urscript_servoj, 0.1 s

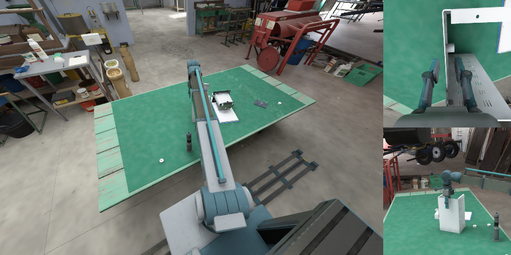R joints 21 100 168 131 0 -100 11, 749 -266 213, 0 0 -100, -52 -85 0, 30. Torso joints 580. Base. Head -28 50. Camera 23 133 806, 57 -31 -76, -47 -88 0
servoj([0.3637, 1.7443, 0.168, 0.131, 0.0011, -1.7406, 0.1884])
rq_move(175)
set_torso([0.580])
set_base([0.000, 0.000, 0.0000])
set_head([-0.4925, 0.8647])

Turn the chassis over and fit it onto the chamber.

rq_move(255)
